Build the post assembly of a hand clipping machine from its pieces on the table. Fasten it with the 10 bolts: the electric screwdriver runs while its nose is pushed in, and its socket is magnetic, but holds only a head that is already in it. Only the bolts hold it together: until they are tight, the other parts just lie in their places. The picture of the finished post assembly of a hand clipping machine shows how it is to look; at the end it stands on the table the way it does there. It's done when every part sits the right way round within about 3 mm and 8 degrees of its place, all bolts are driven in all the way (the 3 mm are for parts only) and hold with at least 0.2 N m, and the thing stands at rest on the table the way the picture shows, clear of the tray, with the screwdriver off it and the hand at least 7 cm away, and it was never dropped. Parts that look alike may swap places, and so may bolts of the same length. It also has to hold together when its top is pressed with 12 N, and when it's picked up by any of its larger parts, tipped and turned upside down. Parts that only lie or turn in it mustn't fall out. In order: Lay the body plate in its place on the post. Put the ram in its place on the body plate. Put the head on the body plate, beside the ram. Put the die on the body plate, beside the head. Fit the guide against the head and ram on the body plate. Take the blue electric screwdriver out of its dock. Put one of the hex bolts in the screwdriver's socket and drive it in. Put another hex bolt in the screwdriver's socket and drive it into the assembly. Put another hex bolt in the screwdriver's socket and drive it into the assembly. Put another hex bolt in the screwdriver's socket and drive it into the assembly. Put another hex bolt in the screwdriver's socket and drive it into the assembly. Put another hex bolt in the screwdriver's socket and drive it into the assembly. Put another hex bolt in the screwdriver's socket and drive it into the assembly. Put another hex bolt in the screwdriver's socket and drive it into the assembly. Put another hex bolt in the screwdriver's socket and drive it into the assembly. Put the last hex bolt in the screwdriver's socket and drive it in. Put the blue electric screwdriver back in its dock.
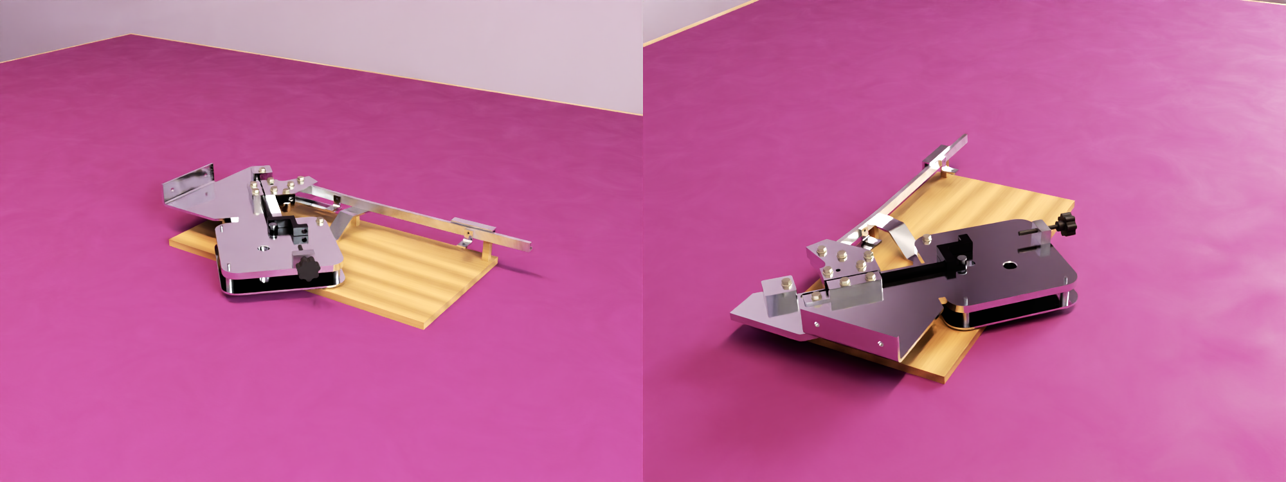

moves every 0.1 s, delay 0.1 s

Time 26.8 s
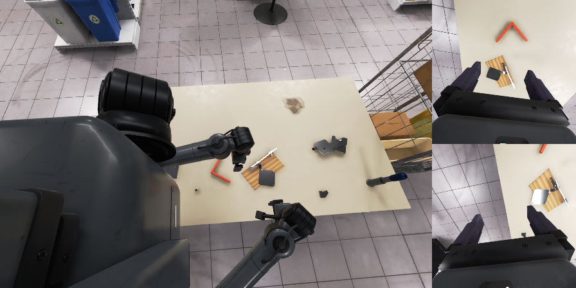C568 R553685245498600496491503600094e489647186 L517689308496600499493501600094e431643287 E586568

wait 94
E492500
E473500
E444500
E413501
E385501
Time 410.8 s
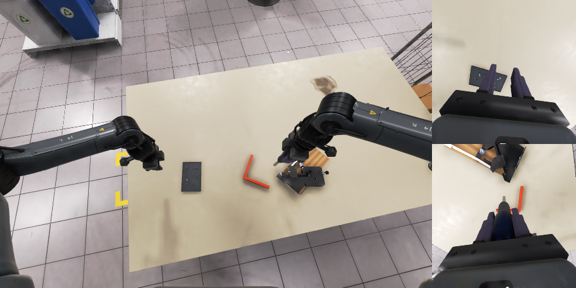C569 R566660300502600503484503401035e621567262 L435689299494600498485501599040e381585266 E500569

L541513493500504504515
L541514494500504504500e542513521
L541513495499504504515
L542512496500504504500
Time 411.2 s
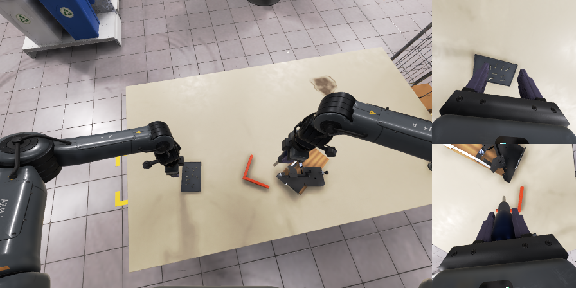C569 R566660300502600503484503401035e621567262 L453695296487599498491500600070e397591275 E500569

L542512495500504505513
L540512495499504504500
L535511496499503503504
L524508497500502503500e533503505
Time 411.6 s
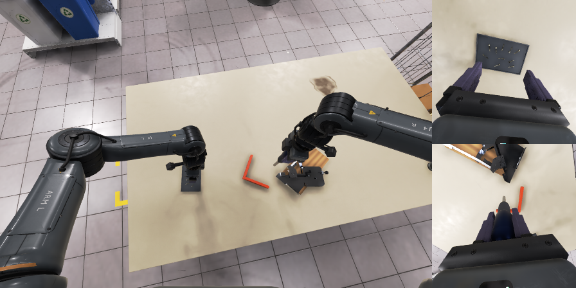C569 R566660300502600503483503401035e621567262 L471700294481598498497501600094e418597281 E500569

L515504498
L507501501
L501500500500501500500
L500500500
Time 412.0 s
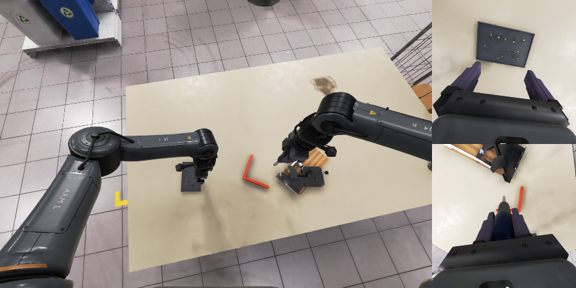C569 R566660300502600503484503401035e621567262 L476702294479598499498501600094e428598282 E500569

hold
hold
hold
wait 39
L500500500500498500492
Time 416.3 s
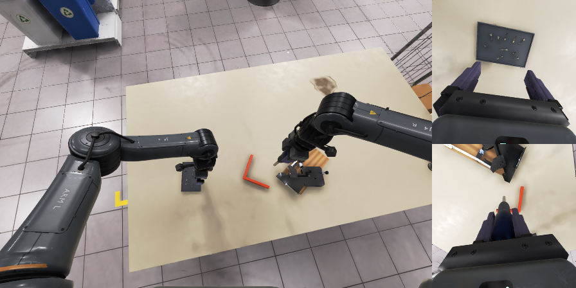C569 R566660300502600503484503401035e621567262 L476702294479598499499501600094e428598282 E500569

L498502498501493499500
L496505495503487497470
L494509491504477495500e480508494
L492512488505468494464
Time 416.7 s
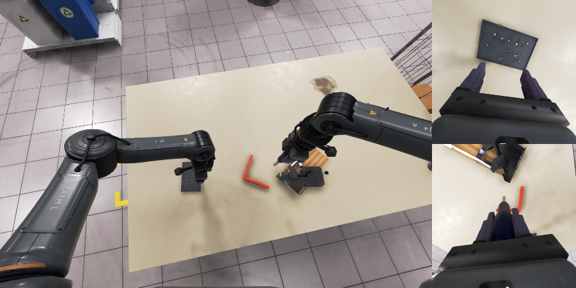C569 R566660300502600503484503401035e621567262 L475703292482598499484498599068e425599281 E500569

L491513486505464493500
L492513486504463492468
L492513487503464492500
L492511488502467493485e473512482
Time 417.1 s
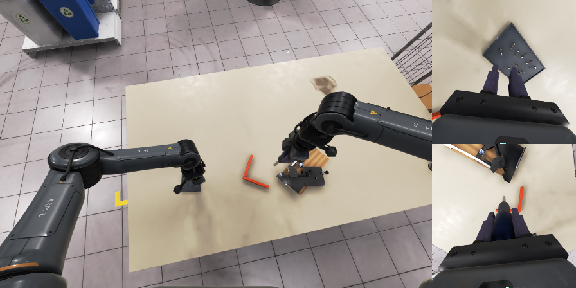C569 R566660300502600503484503401035e622566262 L471709285494600499434497575018e413606275 E500569

L494508491502476494500
L497505495501486496500
L498502498500494498500
hold
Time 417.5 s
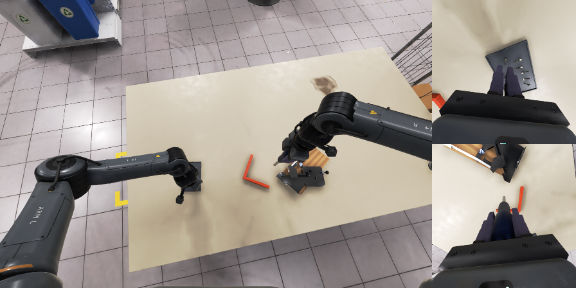C569 R566660300502600503483503401035e622566262 L469712281501600500414501551010e404610269 E500569

hold
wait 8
L501501500
L500505500
L500509500
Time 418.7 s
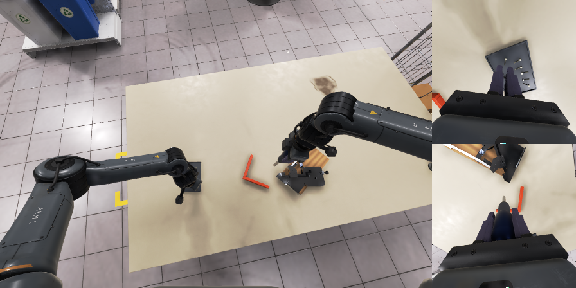C569 R566660300502600503484503401035e621567262 L469712281501600500414501551010e403610268 E500569

L500512500
L500514501
L500512501
L500508501
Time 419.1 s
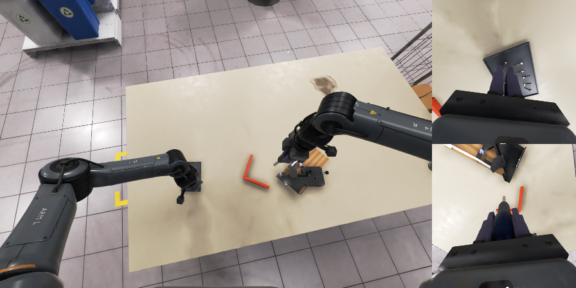C569 R566660300502600503484503401035e621567262 L469717281501600500414501551010e404612267 E500569

L500504501
L500503500
hold
hold
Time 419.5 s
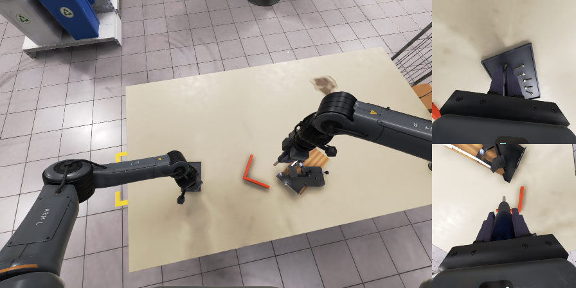C569 R566660300502600503484503401035e621567262 L469720281501600500414501551010e405613267 E500569

L500501500500500500497
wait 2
L500501500500500500507
hold
L500501499500500500497
hold
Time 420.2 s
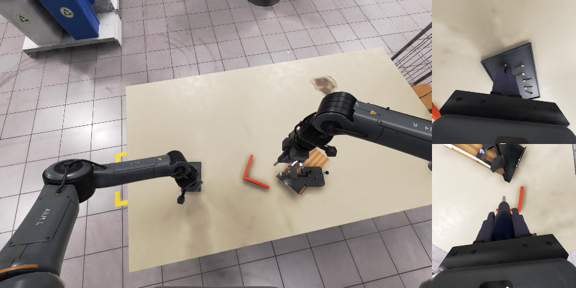C569 R566660300502600503484503401035e621567262 L469720281501600500414501551004e405613267 E500569

hold
L500501499500500500497
hold
hold
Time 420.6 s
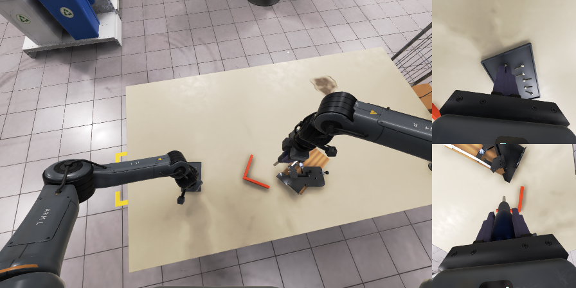C569 R566660300502600503484503401035e621567262 L469720281501600500414501551001e405613267 E500569

hold
hold
hold
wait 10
R499499500500499500500 L500495500
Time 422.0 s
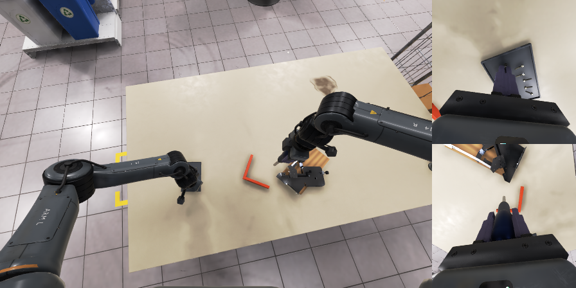C569 R566660300502600503484503401035e621567262 L469720281501600500414501551002e405613267 E500569

R497499499500497500500 L500488500
R492498499500494500500 L501478501501505498500e492486505
R488497500500491500500 L502471502502511497500
R484497500500487500500 L503479503504520494500
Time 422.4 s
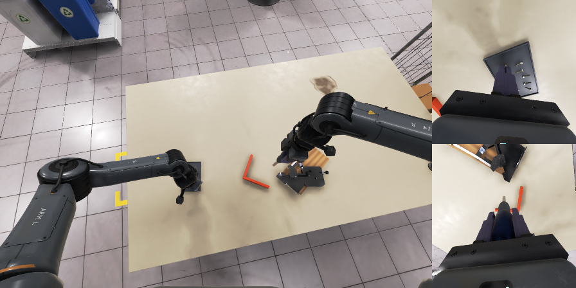C569 R565660300502600503488503401035e620567263 L469715281502600500416502554002e403610268 E500569

R481497500500484500500 L505491503505529491500
R479497499500483500500e485491514 L505498503507534491500
R478497499500482500500e483487515 L506499505510534491500e484489497
R478497499500481500500 L506499506511533491500
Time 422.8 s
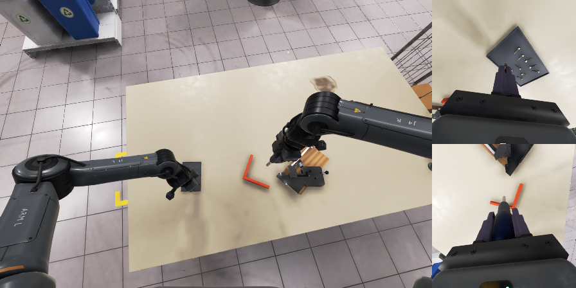C569 R556658300501600503511503401035e615564268 L470709283514599505444504582002e395604267 E500569

R476498498501481500500 L506499505512533491500
R477500497500481500500 L505500504514533492500
R477498498500481500500 L505499504516532492500e490493496
R477497500500481500500 L505499505517531492500
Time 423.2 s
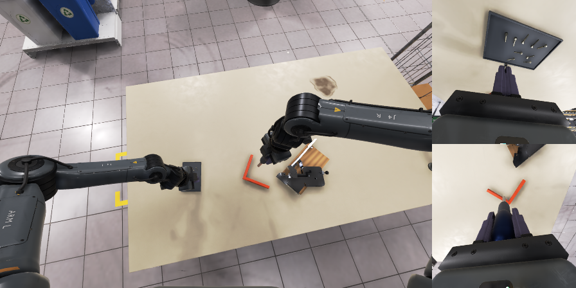C569 R546659300500600504539503408035e607563274 L473709286531594512490491599002e390601265 E500569

R477497500500482500500 L505498505518530493500
R476497499500482500500e480495511 L505499503520529494500
R475497499501481500500 L505499503522529493500e496500497
R476496498500481500500 L504499503523528494500e495503492
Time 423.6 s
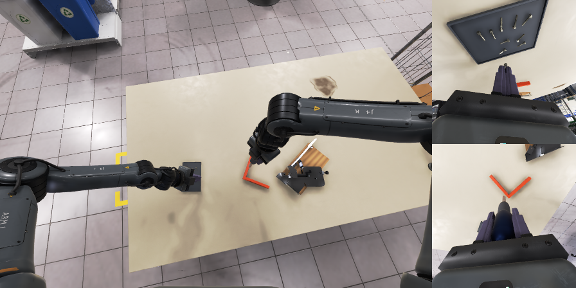C569 R534657300499600504564503423035e599561280 L476708288547586518532464587002e386599264 E500569

R476496500500481501500 L504498506524527494500
R477498499500482500500 L504500504524526495500e496509491
R476496499500482500500 L505497504526525495500e496510489
R475497499500481500500 L504497504528523495500
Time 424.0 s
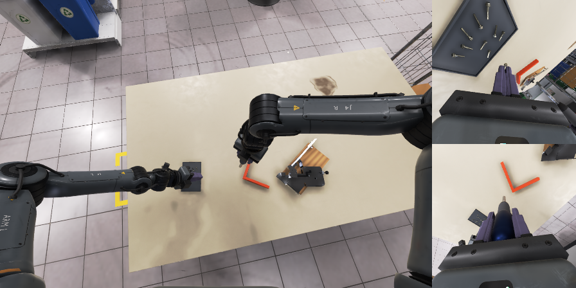C569 R523657299498600504583504444035e589560284 L478708290564574523557435550002e385602261 E500569

R476498499500481500500 L504498504528522495500e499511491
R477497499501481500500 L504498504529521496500
R477496498501481500500 L504498504530520496500
R478495498500482500500 L504497504531518496500
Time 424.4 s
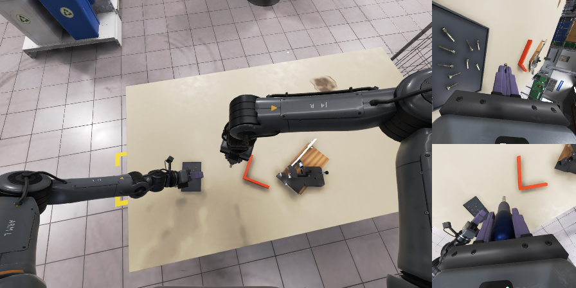C569 R512656298497600503596504471035e579558287 L481706292577558527561421497002e384606257 E500569

R478496498500482500500 L504497504532517496500e506515493
R478497498500481500500 L504498504532515496500
R478497498500481500500 L504498504533514496500
R478498499500482500500 L504498504534513496500
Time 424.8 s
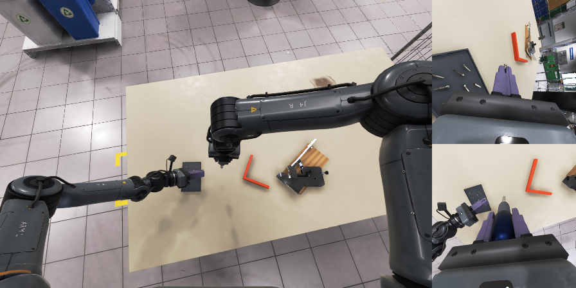C569 R501655297497600502600503499035e569557289 L482705293587539529549431446002e388612256 E500569

R479499500500482500500 L504497505534511497500
R483505500500486500500 L503497504534509497500
R489510500500492500500 L504498504534507496500
R495513499 L511502504530505497500
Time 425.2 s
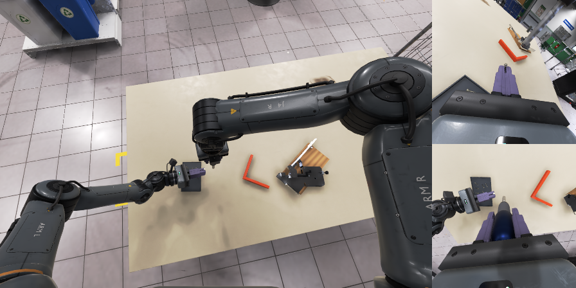C569 R492655296496600502597503525035e560557289 L484703294594520528533468411002e394619254 E500569

R499512499 L517506505523503498500
R500508501 L518507506513502498500
R500504501 L514508505
R500501501 L507505503
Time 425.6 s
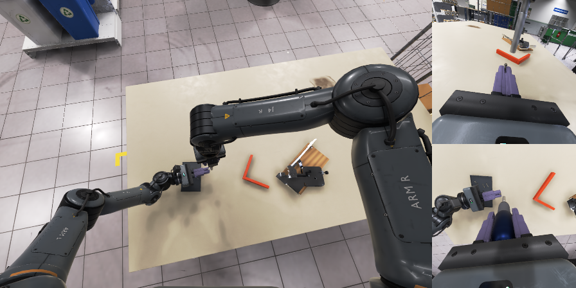C569 R491661296497600501596503527035e557560289 L490706295596506526526499404002e406630250 E500569

hold
hold
hold
R500499500
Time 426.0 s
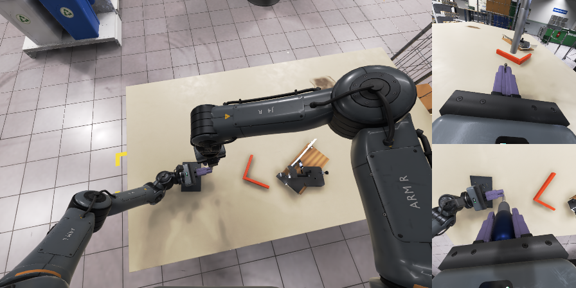C569 R491661296496600501596503527035e557560289 L492707296596506526527500404002e408631249 E500569

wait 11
R499502502
R498507505
R498509504500499500500
R499509503
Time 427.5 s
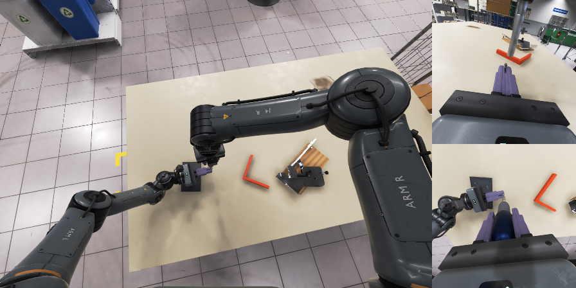C569 R490664298497600501596503527035e557561289 L492707296596506527527499404002e408631249 E500569

R500507502
R500505501
R500503501
R499502501
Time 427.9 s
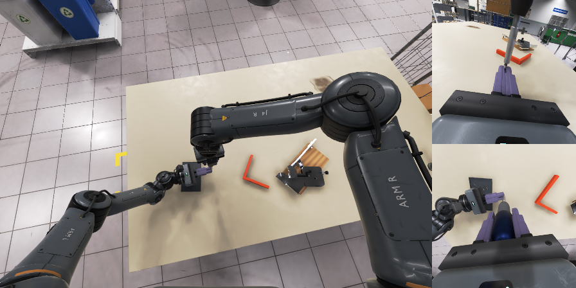C569 R490667298496600501596503528035e556564289 L492707296596506526527499404002e408631249 E500569

R499501500
R498501499
R499500499
R501500499
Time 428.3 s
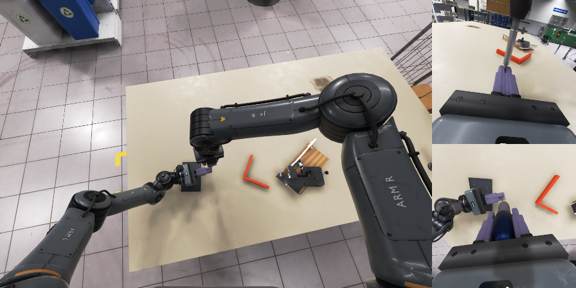C569 R490668298497600502596502528035e555564289 L491707296596506526527499404002e408631249 E500569

R502500500
R503500500500501500500
R502500501500509500500
R501500502500518500500
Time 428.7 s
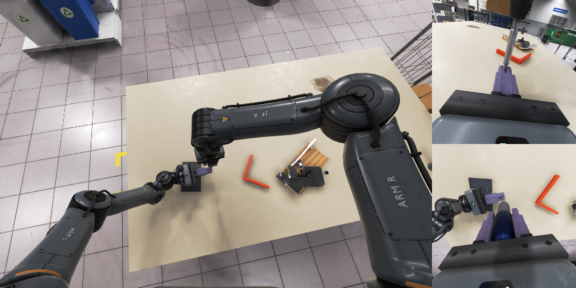C569 R490668298496600502597503526035e556564289 L492707296596506526527499404002e408631249 E500569

R499500502500526499500
R497500501500530499500e497507500
R497500499500531500500
R497499498500531500500
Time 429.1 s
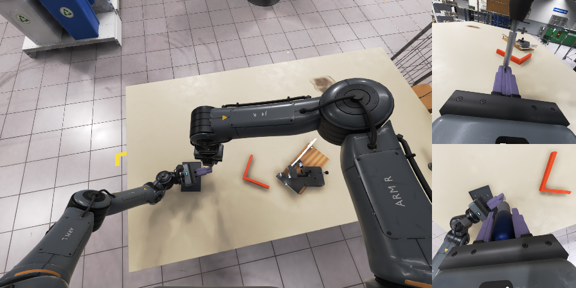C569 R491667299498600502599503486035e556567289 L492706296596506527527499404001e408631249 E500569

R500500498500532501500
R502500499500532501500
R503501500500529501500
R503501502499526500500
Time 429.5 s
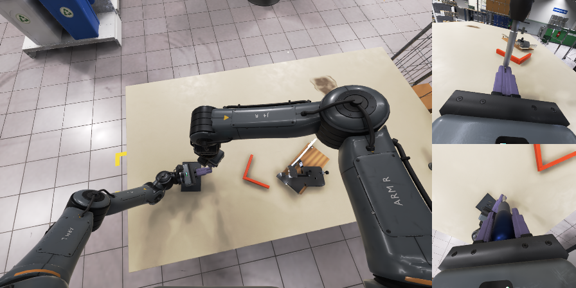C569 R492667298499600505581504442035e558571289 L492706295596506526526499404001e408631250 E500569

R501501503499522500500e501504499
R500501503500517499500e496497500
R499502502500510499500e493493501
R497502501
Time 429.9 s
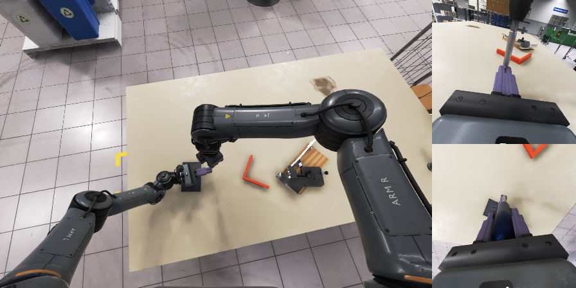C569 R493669299500600503560503420035e559573289 L492707296596507526527499404001e409631249 E500569

R497501499501490500500e494493500
R499502497501476501500 Le503500499
R501502497501466501500e498490501
R501503498500461501500
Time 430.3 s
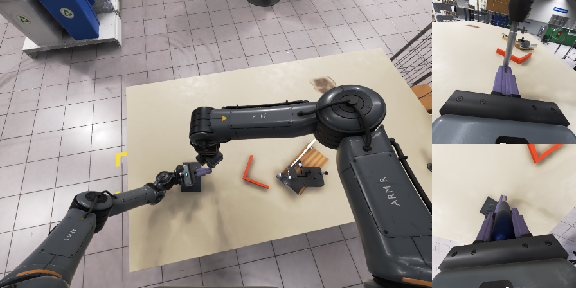C569 R492669299499600504581503441035e556569289 L492708295596507526527499404001e409631249 E500569

R501501500500460500500e499494500
R501502501500460500500
R501503501499462500500
R500503502500466500500
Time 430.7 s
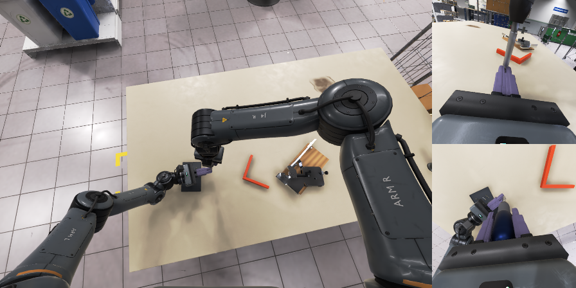C569 R491670299497600503599503490035e556567289 L492708296596507526527499404001e409632249 E500569

R499502501500473500500
R499502500500480500500
R500502499501488500500
hold
